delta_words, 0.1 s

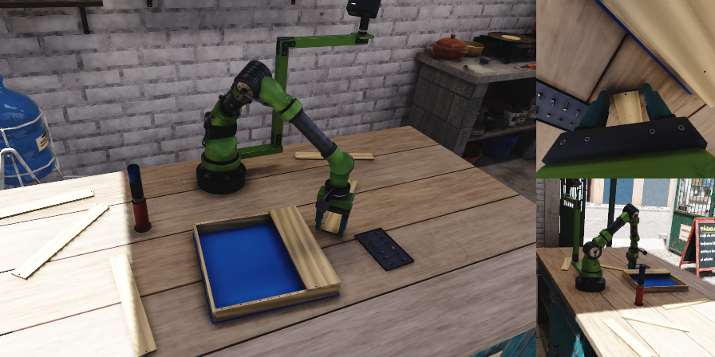R 217 729 869, 0 100 0, -92 0 38, 60. Camera 751, 3 55 84, 100 -5 0

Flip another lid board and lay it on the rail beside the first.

R right 12 up 11 away 31 tipaway 0
